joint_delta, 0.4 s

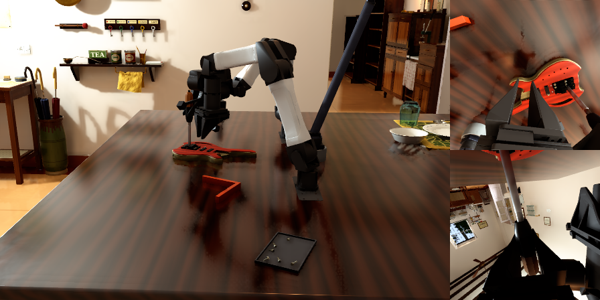R joints 28 4 134 -41 74 -2, 463 -37 914, 71 69 -11, -70 72 0, 27. L joints 37 23 79 76 90 -107, 403 97 870, 2 -1 -100, 59 -80 2, 24. Camera 263 1599 1262, 4 -96 -28, -100 -4 1

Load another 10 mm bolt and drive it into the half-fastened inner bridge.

R501506511478503500490 L500500500500500500499
